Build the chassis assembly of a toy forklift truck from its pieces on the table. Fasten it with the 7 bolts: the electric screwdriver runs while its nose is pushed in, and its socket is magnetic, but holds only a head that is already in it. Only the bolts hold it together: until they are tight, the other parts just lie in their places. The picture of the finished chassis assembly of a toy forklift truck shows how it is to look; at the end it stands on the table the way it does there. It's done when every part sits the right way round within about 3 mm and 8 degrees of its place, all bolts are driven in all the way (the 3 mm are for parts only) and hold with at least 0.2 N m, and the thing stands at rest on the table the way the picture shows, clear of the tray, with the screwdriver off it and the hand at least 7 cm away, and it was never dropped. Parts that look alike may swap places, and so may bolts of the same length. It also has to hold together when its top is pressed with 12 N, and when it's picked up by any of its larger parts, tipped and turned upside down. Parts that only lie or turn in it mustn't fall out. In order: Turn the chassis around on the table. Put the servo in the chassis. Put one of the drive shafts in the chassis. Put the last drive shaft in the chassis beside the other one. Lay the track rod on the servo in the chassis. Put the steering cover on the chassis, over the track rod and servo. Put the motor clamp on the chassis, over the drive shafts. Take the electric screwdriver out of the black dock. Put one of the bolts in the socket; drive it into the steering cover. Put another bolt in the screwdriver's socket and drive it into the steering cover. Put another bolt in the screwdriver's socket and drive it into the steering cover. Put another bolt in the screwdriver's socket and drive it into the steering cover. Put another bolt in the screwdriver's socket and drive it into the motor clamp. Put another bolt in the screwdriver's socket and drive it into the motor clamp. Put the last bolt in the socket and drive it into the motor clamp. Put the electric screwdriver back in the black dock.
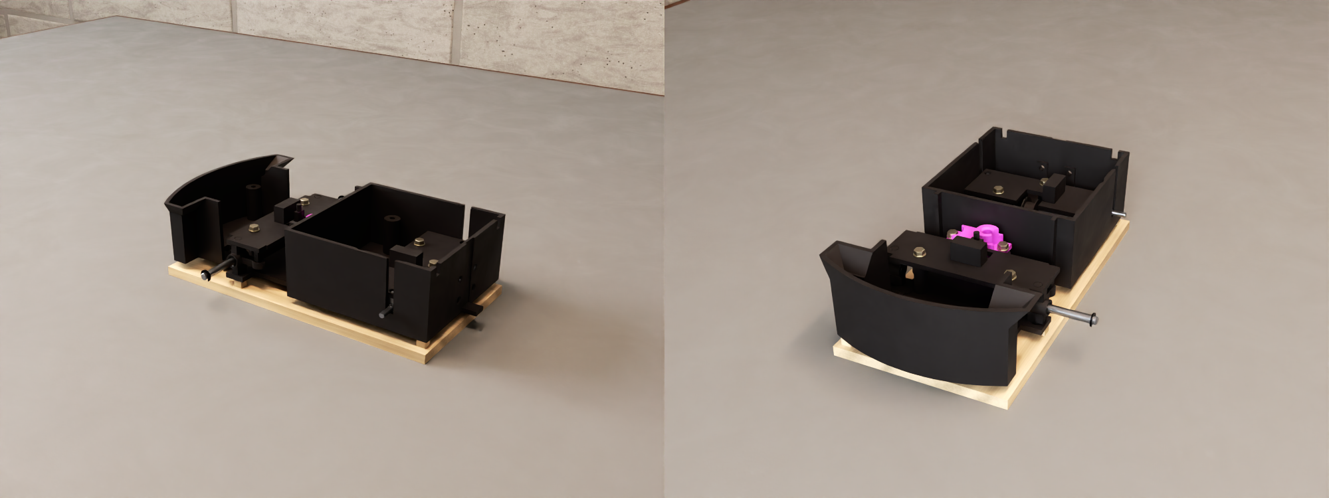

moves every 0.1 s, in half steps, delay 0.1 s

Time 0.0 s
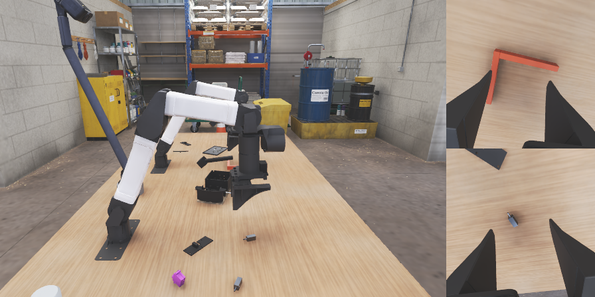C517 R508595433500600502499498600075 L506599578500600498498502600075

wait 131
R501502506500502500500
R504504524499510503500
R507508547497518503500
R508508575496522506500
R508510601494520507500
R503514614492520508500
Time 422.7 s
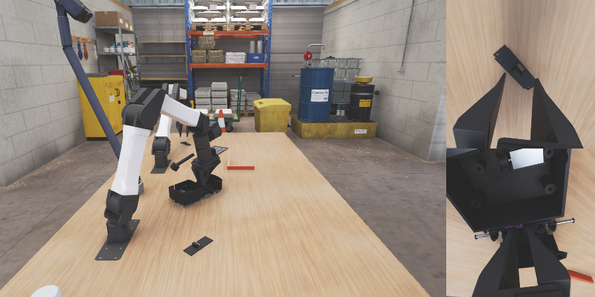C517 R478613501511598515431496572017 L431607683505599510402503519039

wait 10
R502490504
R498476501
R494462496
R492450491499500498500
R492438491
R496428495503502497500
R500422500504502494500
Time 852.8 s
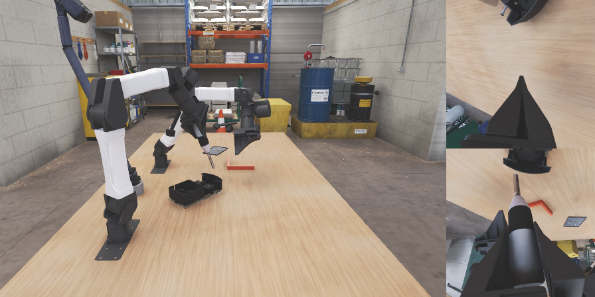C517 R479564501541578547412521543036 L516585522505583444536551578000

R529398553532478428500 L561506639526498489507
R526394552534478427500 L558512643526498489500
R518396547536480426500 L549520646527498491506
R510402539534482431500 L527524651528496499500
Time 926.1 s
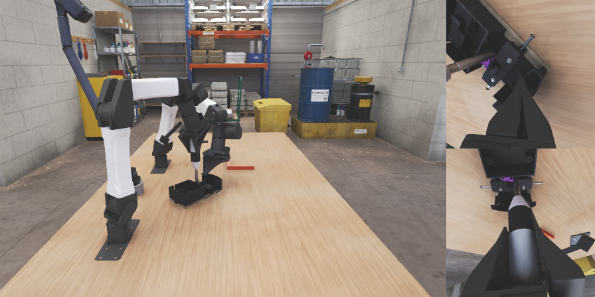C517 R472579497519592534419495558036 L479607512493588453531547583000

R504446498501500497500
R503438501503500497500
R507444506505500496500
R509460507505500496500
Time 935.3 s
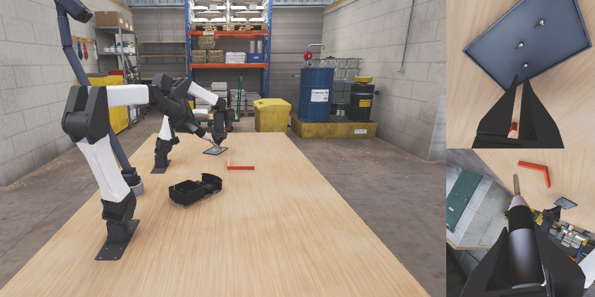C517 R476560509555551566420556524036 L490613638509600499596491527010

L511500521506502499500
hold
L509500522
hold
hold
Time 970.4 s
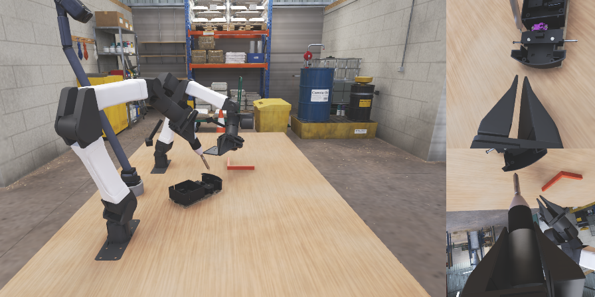C517 R472567491559569543446494584036 L493588521493569428450560562011

R457468451489452511500 L466544425539546429497
R459466454493456509500 L465538423532546432500
R467462458497460508500 L462530425527544436500
R475458467502468504500 L465522439519536446500
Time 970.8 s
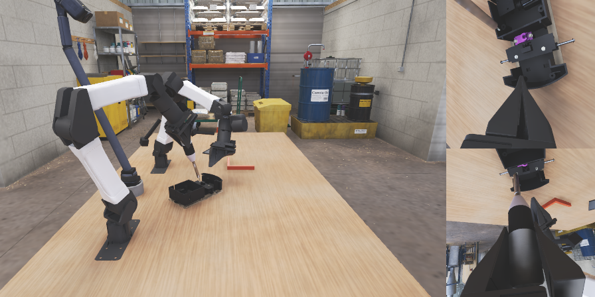C517 R467569481541581542431497573036 L483596505496583444488555582000

R484456478506476499500 L474514454512528456500
R489456489 L492504475507516466500
hold
hold
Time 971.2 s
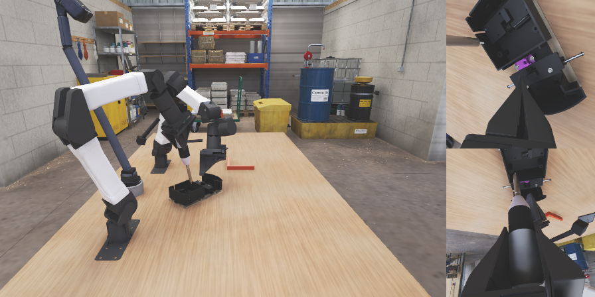C517 R464568477533585542426496567036 L476600498500586450508550586000

hold
hold
L510486502497502488500
hold
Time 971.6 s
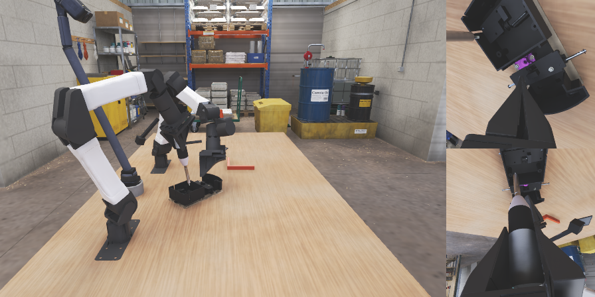C517 R463569476532585542424496565036 L477600498503587451510548587000

hold
hold
hold
hold
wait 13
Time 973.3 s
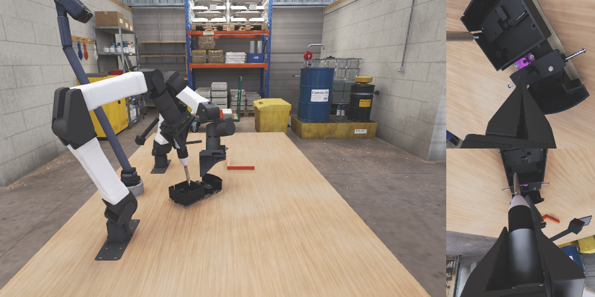C517 R463569476532585542424496565036 L477600498503587451511548587000

hold
hold
hold
hold
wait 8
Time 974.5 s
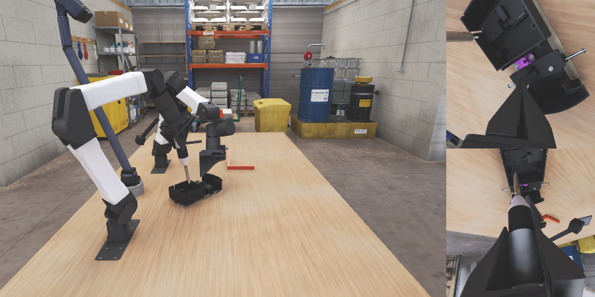C517 R463568476532585542424496565036 L477600498503587451511548587000

hold
hold
hold
hold
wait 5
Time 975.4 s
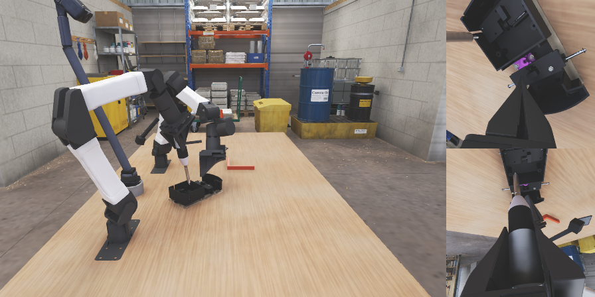C517 R463568476532585542424496565036 L477600498503587451511548587000

R509460511 L508490499496500491500
R515468520519500488500 L511506495494500496500
R521478528522502486500 L512522493494500501500
R520488531 L511534495
R519498533523500488500 L509542501495500504500
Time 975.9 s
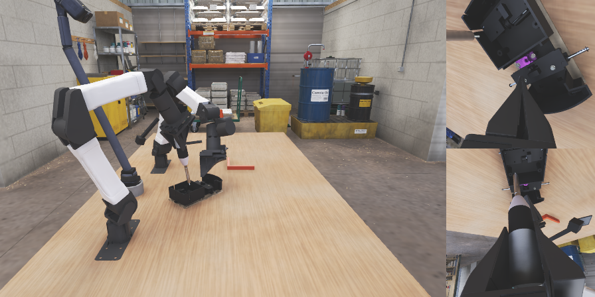C517 R464569477532585542424496565036 L478601497504586450511549586000

R513504531 L506546504
R509504531521498489500 L503548507501502506500
R506498530521498489500 L499554513505502507500
R505490528 L495560519509502507500
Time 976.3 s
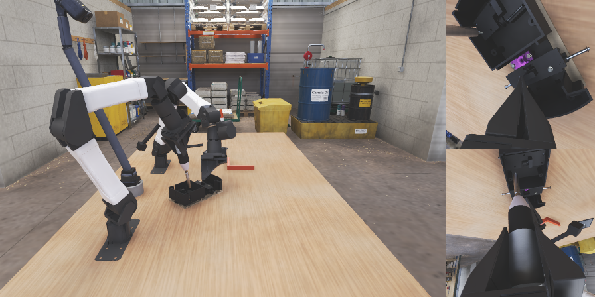C517 R463575477531585542424495565036 L479605498504587450510549586000

R507482527 L490564528515502509500
R508478529521498489500 L488566533519500509500
R508474529 L485576541525500509500
L482582545527500508500
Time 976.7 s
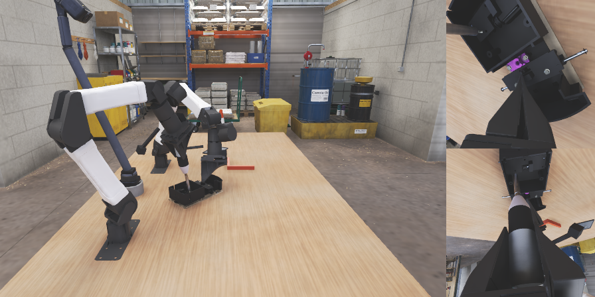C517 R463576477532585543424495565036 L478607499503587451510549587000

L483582546528500510500
L485582546
L485582546
hold
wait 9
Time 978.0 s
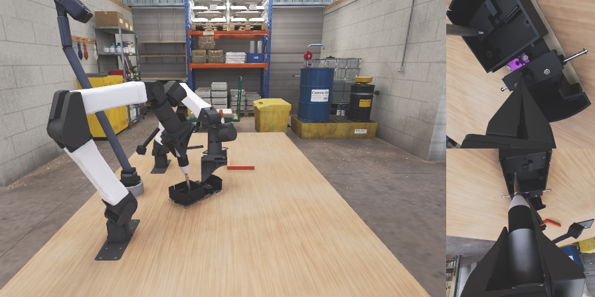C517 R463576477532585543424495565036 L478607499502587450509549587000

hold
hold
hold
hold
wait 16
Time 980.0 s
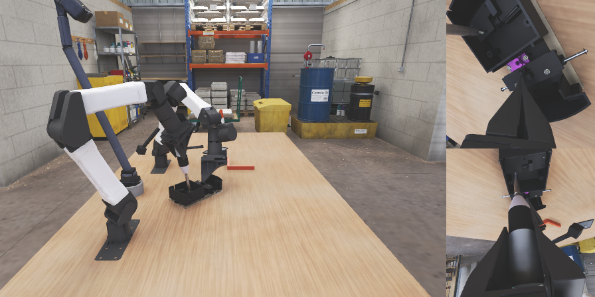C517 R463576477532585543424495565036 L478607499502587450509549587000

hold
hold
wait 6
R509472527518500490500
R513470521516502491500
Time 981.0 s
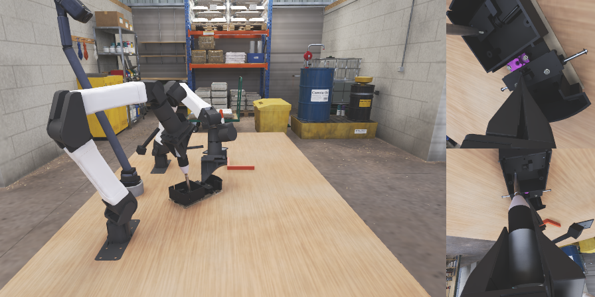C517 R463576477532585543424495565036 L478607499502587450509549587000

R515470520516504491500
hold
R515470520516504491500
R513470521516504491500
hold
R515470520513500490500
hold
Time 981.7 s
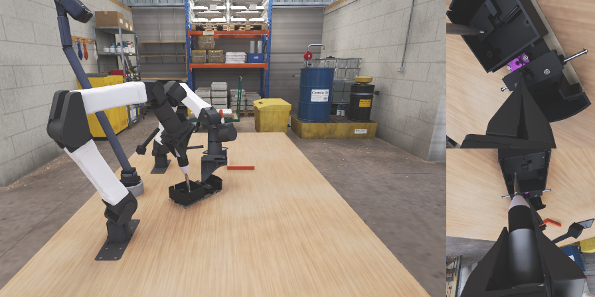C517 R463576477532585543425495566036 L478607499502587450509549587000

R515470520512498488500
hold
hold
hold
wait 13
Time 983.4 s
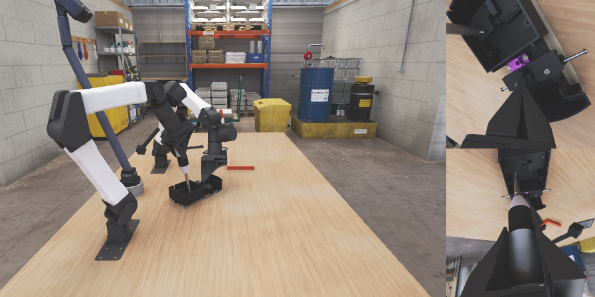C517 R463576477532585543425495566036 L478607499502587450509549586000

hold
hold
hold
hold
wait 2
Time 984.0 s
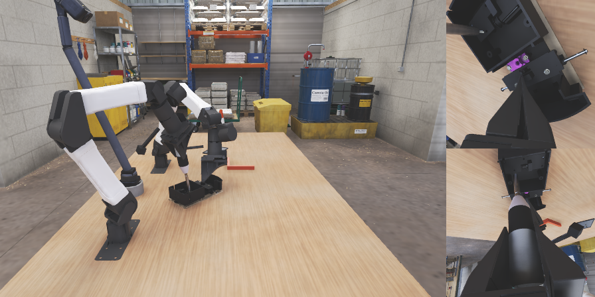C517 R463576477532585543425495566036 L478607499502587450509549586000

hold
hold
hold
hold
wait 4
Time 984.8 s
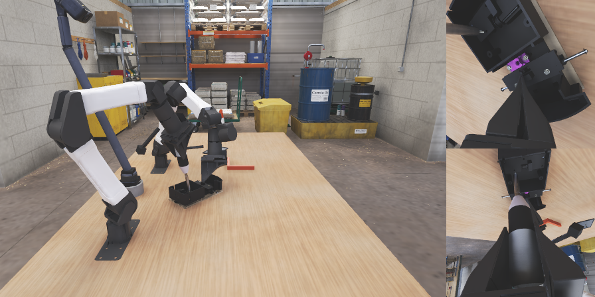C517 R463576477532585543425495566036 L478607499502587450509549586000

hold
hold
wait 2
R517472519
R518478521509500492500
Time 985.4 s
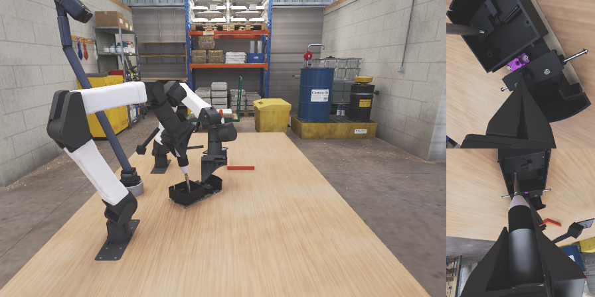C517 R463576477532585543425495566036 L478607499502587450509549586000

R519484520508500492500
R519488520
R519490520505500496500
R515494515501500497500
R511500506498500501500
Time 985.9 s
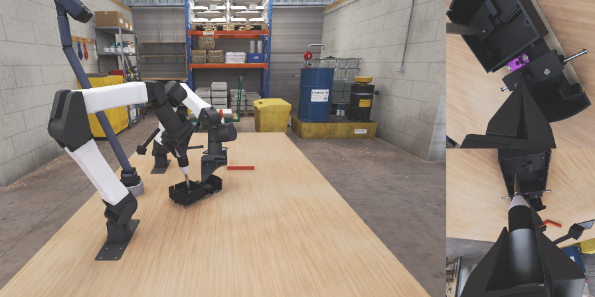C517 R463577477531585542425495566036 L478607499502587450509549586000

R506500493494502501500
R501500482489502500500
R499500477487502501500
R495500474486502502500
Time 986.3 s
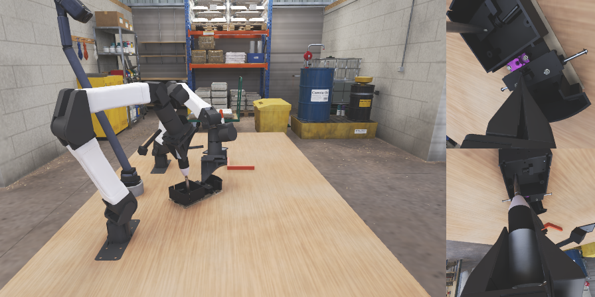C517 R464578477530587539425496566036 L478607499502587450509549586000

R494500470486502502500
R491502469484502503500
R490502467
hold
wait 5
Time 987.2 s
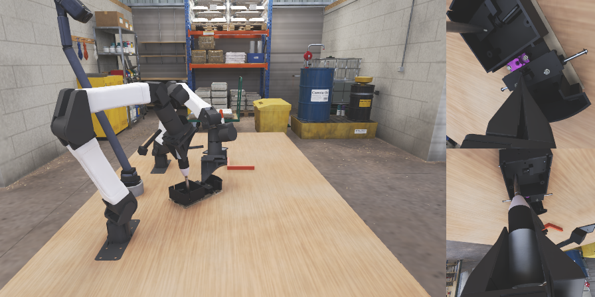C517 R464579477530587539425497566036 L478607499502587450509549586000

hold
hold
hold
hold
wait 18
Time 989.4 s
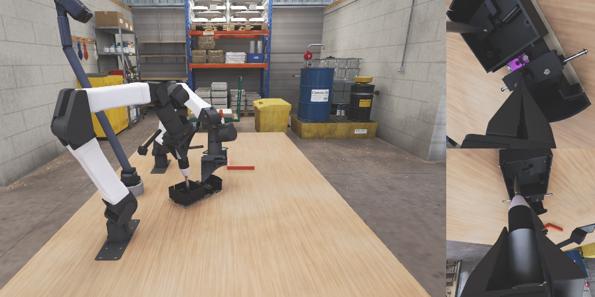C517 R464579477530587539425497566036 L478607499502587450509550586000

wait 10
R491502469
R489502470483502505500
R488502472483500507500
R490502476482498510500
R491502480483496511500
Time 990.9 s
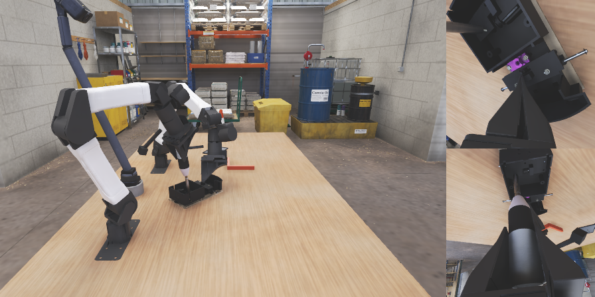C517 R464579477530587538425497566036 L478607499502587450509550586000

R493500483484496513500
R495500487
R498498490486498513500
R499496492488498512500
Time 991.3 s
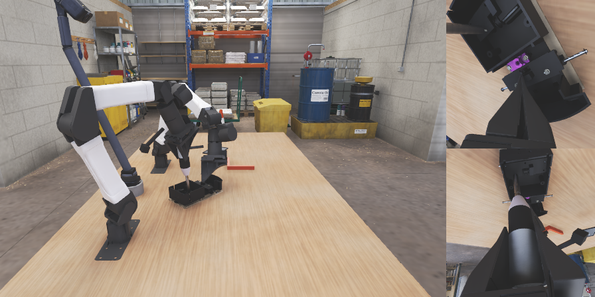C517 R465579478528589536425497566036 L478607499502587450509550586000

R500492496488498512500
R501490497
R503490503491496510500
R504490505
